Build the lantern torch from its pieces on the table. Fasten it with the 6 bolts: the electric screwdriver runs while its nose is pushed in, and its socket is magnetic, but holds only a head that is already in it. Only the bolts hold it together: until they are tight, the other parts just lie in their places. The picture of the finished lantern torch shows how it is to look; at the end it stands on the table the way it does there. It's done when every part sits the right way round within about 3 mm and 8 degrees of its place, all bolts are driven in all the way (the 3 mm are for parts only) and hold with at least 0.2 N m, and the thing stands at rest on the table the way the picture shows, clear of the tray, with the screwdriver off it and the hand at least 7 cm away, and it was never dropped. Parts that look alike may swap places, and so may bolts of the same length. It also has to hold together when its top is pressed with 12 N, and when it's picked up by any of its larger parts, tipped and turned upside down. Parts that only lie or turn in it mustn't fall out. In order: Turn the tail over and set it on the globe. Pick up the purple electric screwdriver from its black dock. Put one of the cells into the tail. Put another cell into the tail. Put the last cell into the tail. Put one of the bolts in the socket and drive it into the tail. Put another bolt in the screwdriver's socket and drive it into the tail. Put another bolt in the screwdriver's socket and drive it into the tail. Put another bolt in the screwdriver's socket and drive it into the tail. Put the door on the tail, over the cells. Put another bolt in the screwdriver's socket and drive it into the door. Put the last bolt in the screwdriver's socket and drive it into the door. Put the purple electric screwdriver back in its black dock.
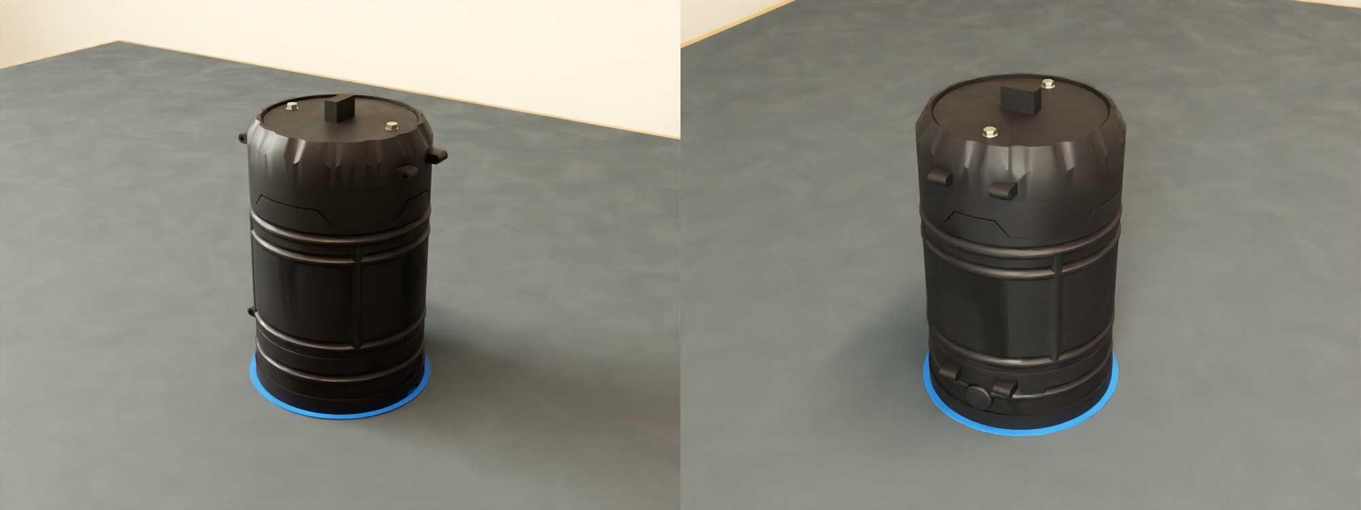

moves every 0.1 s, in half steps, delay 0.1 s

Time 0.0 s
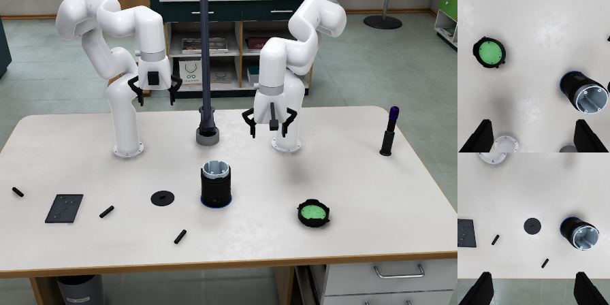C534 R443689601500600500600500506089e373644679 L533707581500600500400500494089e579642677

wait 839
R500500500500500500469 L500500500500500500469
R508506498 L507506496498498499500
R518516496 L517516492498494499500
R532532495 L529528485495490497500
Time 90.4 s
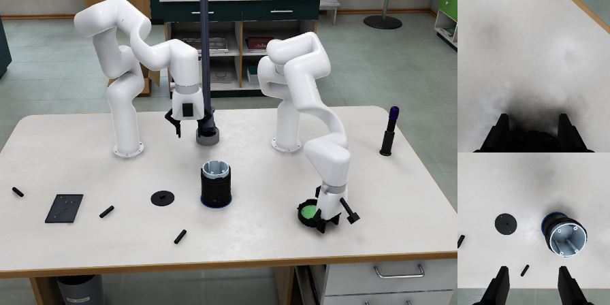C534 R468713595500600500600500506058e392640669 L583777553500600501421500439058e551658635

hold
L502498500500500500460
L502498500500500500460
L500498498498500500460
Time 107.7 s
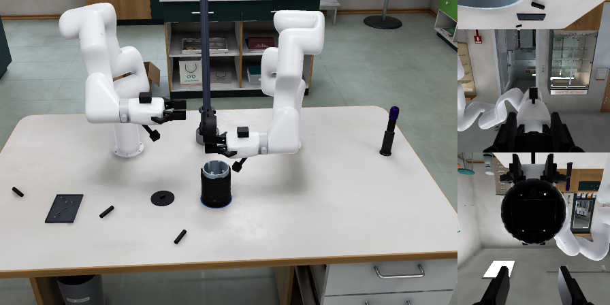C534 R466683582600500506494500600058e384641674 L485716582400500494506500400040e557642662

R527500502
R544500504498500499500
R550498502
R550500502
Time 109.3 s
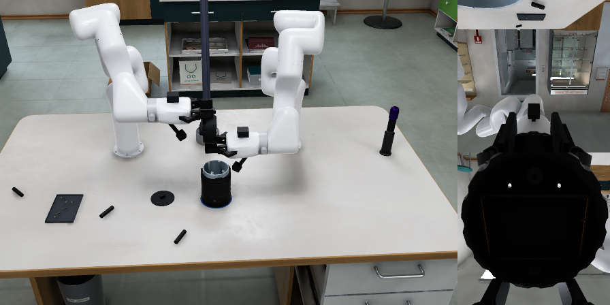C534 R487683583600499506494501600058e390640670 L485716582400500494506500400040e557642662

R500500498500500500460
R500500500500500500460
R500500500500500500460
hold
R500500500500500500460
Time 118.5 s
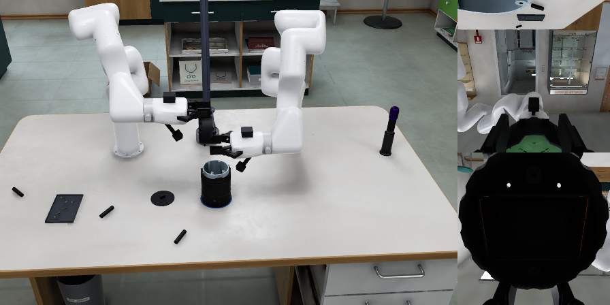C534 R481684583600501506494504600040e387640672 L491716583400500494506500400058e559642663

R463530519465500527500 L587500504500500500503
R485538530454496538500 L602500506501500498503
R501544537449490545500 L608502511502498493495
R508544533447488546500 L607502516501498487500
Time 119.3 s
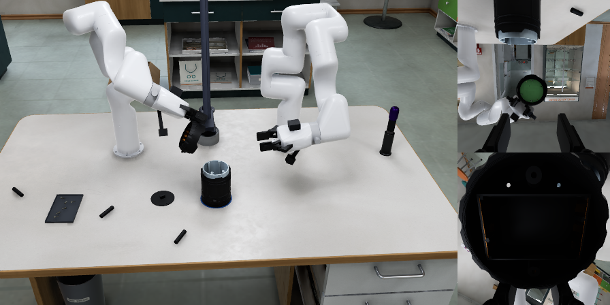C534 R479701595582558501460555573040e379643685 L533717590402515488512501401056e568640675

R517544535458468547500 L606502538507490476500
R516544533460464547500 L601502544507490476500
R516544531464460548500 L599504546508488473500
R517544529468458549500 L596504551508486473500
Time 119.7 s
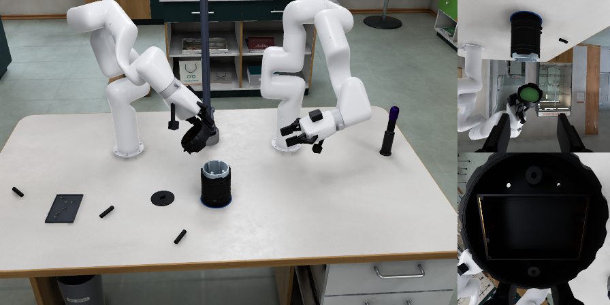C534 R482710602557582498426553541040e383642685 L555717599407533481521503402056e572641691

R515548527473458550500 L595504553510486473500
R514548525475454549500 L597504555510486473500
R509546522481454548500 L594502556512486474500
R509544519484456545500 L596502559512482472500
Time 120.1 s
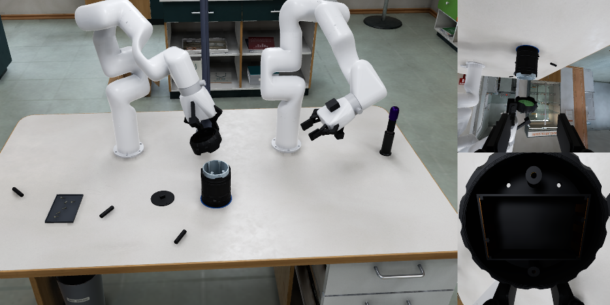C534 R485720607527596496404527505040e392640680 L574718610417550474533505406056e569644706

R505540513488462538500 L595502562514482472500
R504536509493470530500 L593504560516482472500
R501532506497480521500 L590504559516482473500
R501532506497486515500 L593502560516480473500
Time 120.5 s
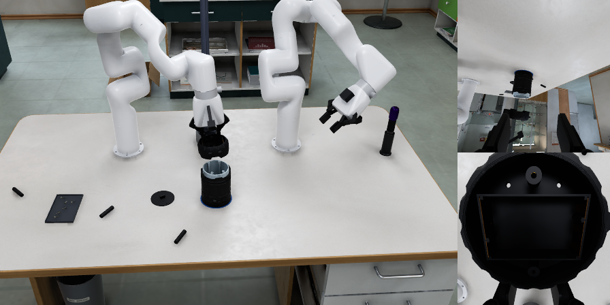C534 R486728610505600494402504481040e400640674 L594719623433567469547507412056e562647714

R500526502498492509500 L591502561518480473500
R502522501 L591502563518478473500
R502518501 L593502564520476473500
R500514500 L591502561521476475500
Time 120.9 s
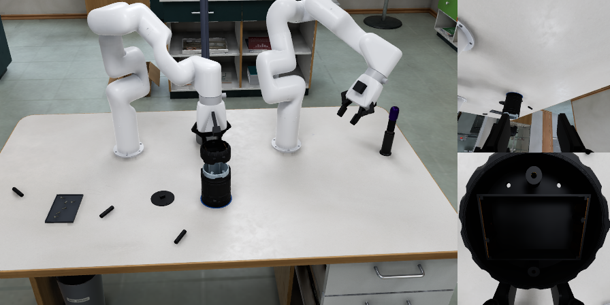C534 R486733610501600494403499478040e402640672 L613720637452582469562507422056e557647715

R500510500 L592500558523476474500
R498508500 L592502558523476474500
R500506500 L594502560523476474500
R500504500 L592502558523474476500
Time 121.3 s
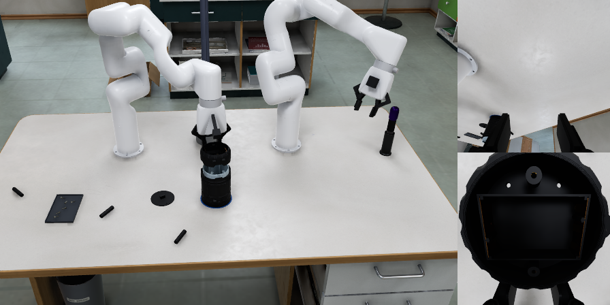C534 R486735610501600493403500478040e402640671 L632720650472593476576506436056e555646711

L592502556525474477500
L589500553525474477500
L574500544520480481500
L567500538517482484500
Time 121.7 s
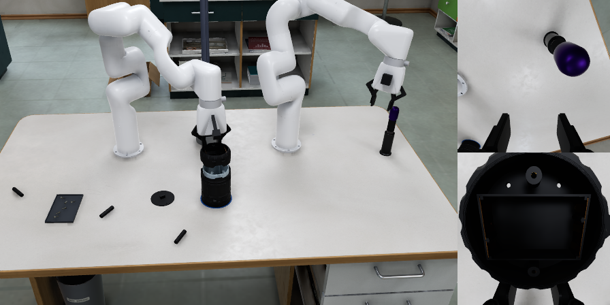C534 R486736610501600493403500478040e402640671 L650721661489599488587504451056e557643705

L552500527514486489500
L540500519512488491500
L532500515510492491500
L523502511507494494500
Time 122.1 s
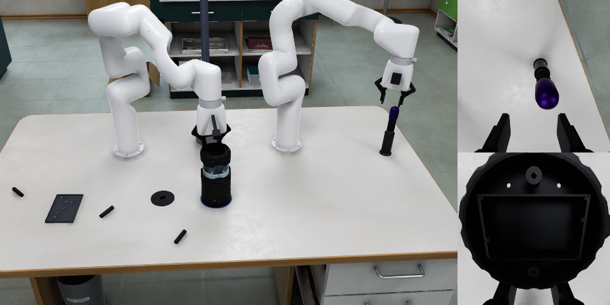C534 R486736610501600493403500478040e402640671 L659721666497600496591502459056e560642700

L518500508505496495500
L514498507503496497500
L509500504503498497500
L507502504501498498500
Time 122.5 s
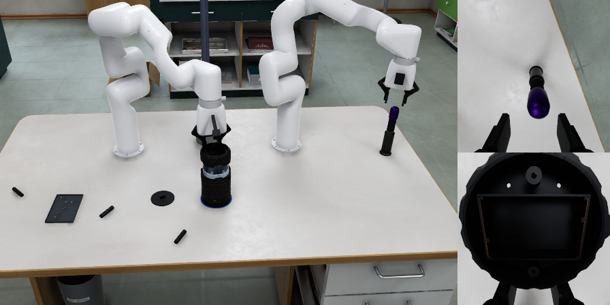C534 R486736610501600493403500478040e402640671 L662721667499600499592500462056e561641698

L507502502502498500500
L505500503
hold
hold
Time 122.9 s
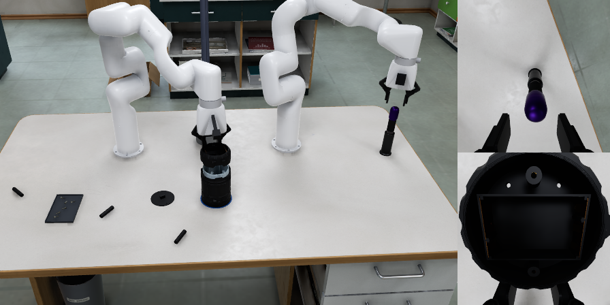C534 R486736610501600493403500478040e402640671 L663721668499600500593501463056e562641697

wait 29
L502506500
L503518497
L501532496
L499540496
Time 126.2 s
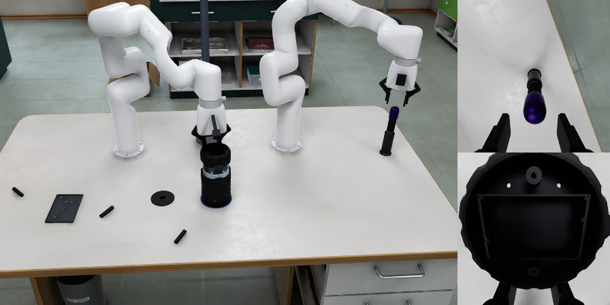C534 R486736610501600493403500478040e402640671 L664723668499600500593501463056e563641696

L502540500
L500536500
L500528500
L500524500
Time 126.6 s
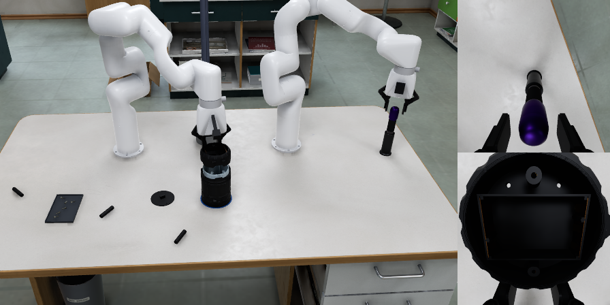C534 R486736610501600493403500478040e402640671 L664731667499600500593501463056e565641694

L500518500
L500514500
L500510500
L500510498
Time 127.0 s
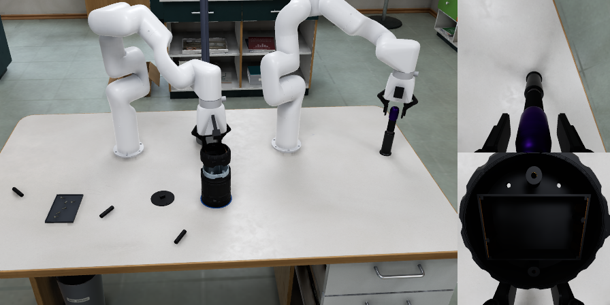C534 R486736610501600493403500478040e402640671 L664735667499600500593501463056e566640693

hold
L500506500
hold
L500502500500500500460
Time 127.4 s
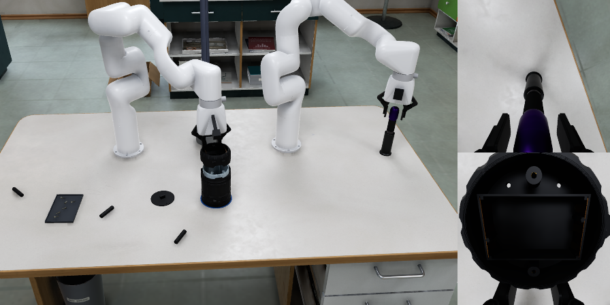C534 R486736610501600493403500478040e402640671 L664736667499600500593501463056e566640692

L500498500500500498460
L500498500500500498460
L500500500500500500460
L500500498500500500461
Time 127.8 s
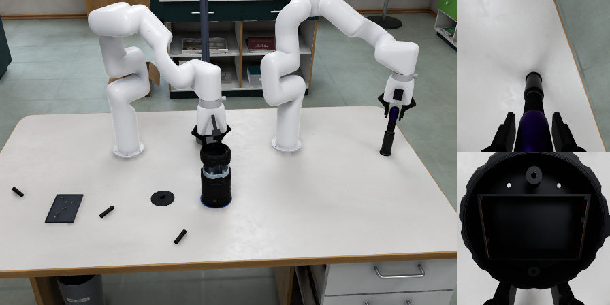C534 R486736610501600493403500478040e403640671 L664736667500600500593500463035e566640693

hold
hold
L500500500
hold
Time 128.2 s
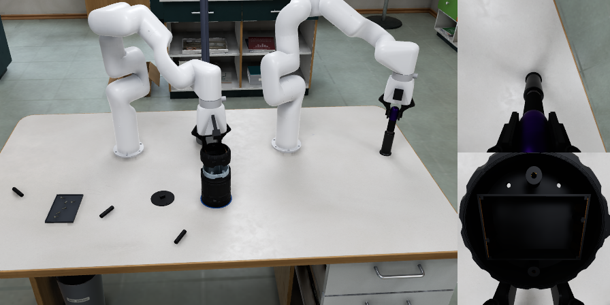C534 R486736610501600493403500478040e402640671 L664736667500600500593500463035e566640693

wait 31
R500500500
R500504500
R500508502
R500510502
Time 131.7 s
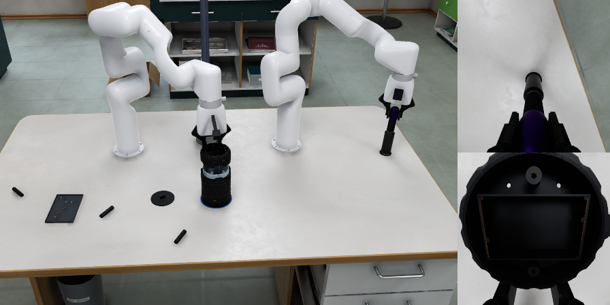C534 R486737610501600494403500478040e403640671 L664736667500600500593500463035e566640693

R500510500
R500510500
R500510500498500500500
R500510500
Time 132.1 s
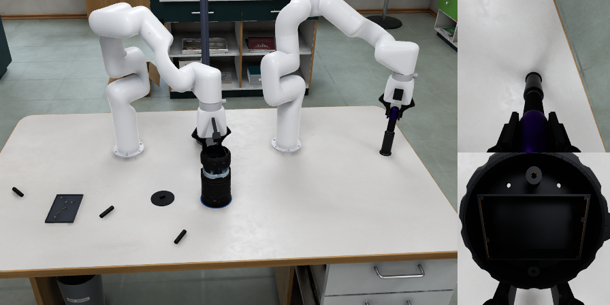C534 R486739610501600493403499478040e403640671 L664736667500600500593500463035e566640693

R498512500
R500510500
R500508500
R500508500
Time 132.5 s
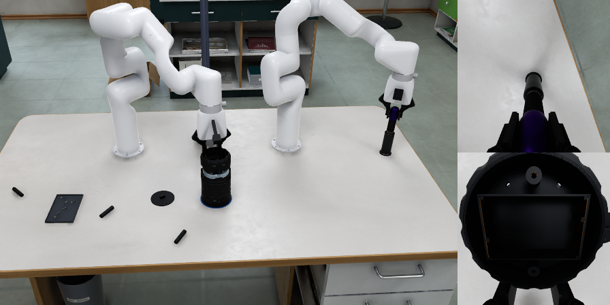C534 R486741610501600493403499478040e404640670 L664736667500600500593500463035e566640693

R500510498
R500510498
R498512500
R500510500
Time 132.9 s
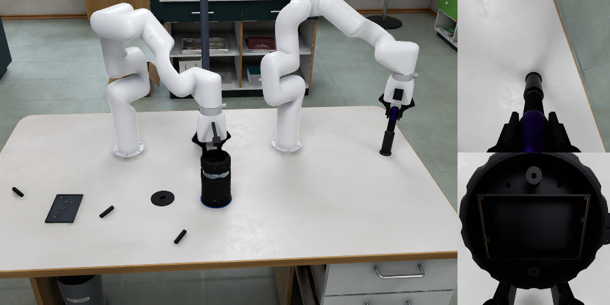C534 R486744610501600493403499478040e405640669 L664736667500600500593500463035e566640693

R500510500
R500508500
R500510500
R500508500
